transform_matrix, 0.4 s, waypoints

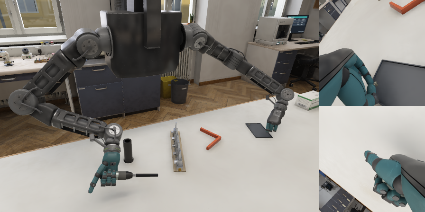R 392 -292 122, 96 -21 17, 13 -22 -97, 0, tips 64 96 80, 22 33 65, 5 30 59, -11 30 63. L 291 636 26, 0 0 -100, -47 89 0, 0, tips 18 -40 106, 19 -54 107, 7 -44 67, -10 -42 59. Base. Camera 903 -335 685, -80 37 -46, 42 91 1
right matrix: -0.240 0.126 0.963 0.392 -0.953 -0.218 -0.210 -0.292 0.184 -0.968 0.172 0.122; gripper: 0.000; thumb: 0.064 0.096 0.080; index: 0.022 0.033 0.065; middle: 0.005 0.030 0.059; ring: -0.011 0.030 0.063
left matrix: -0.885 -0.465 -0.004 0.291 -0.465 0.885 -0.003 0.636 0.005 0.000 -1.000 0.026; gripper: 0.000; thumb: 0.018 -0.040 0.106; index: 0.019 -0.054 0.107; middle: 0.007 -0.044 0.067; ring: -0.010 -0.042 0.059
base: 0.000 0.000 0.000

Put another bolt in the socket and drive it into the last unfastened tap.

right matrix: -0.240 0.122 0.963 0.392 -0.954 -0.213 -0.211 -0.292 0.179 -0.969 0.168 0.123; thumb: 0.063 0.096 0.080; index: 0.022 0.036 0.062; middle: 0.005 0.035 0.057; ring: -0.012 0.034 0.057
left matrix: -0.883 -0.469 -0.004 0.292 -0.469 0.883 -0.003 0.630 0.005 0.000 -1.000 0.026; thumb: 0.018 -0.042 0.105; index: 0.019 -0.052 0.106; middle: 0.007 -0.044 0.068; ring: -0.010 -0.041 0.060
